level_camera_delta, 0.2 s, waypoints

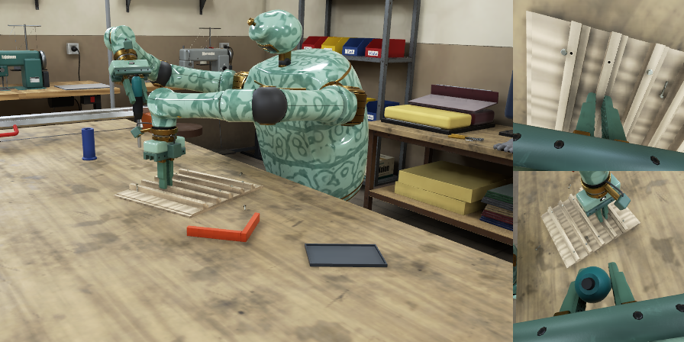R -342 213 1558, 35 80 -49, -82 0 -58, 29. L -235 410 1357, 0 100 -1, 56 0 83, 10. Base. Camera 439, 0 26 96, 100 -2 0

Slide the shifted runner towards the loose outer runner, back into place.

R500499500500500500472 L501505500500500500490 B500500500
